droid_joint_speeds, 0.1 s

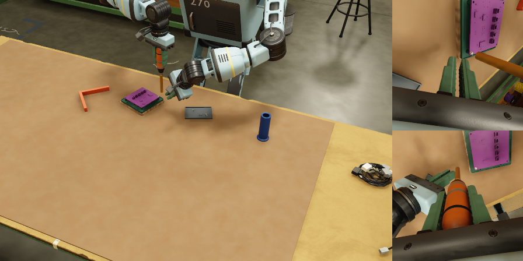R joints 111 19 -86 90 -90 94 89, 498 -50 239, 0 0 -100, -30 -95 0, 31. L joints 94 22 -97 79 -70 51 13, 492 -19 83, -16 -60 -78, -46 -66 60, 7. Torso joints 452. Base. Camera 1856 671 1161, -71 -30 -64, -40 92 2

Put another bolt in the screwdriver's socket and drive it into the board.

[0.02, -0.30, 0.00, -0.48, -0.01, 0.00, -0.18, 1.00, 0.29, 0.08, -0.33, 0.25, -0.19, -0.08, 1.60, 0.92, 0.000, 0.000, 0.000, 0.00]
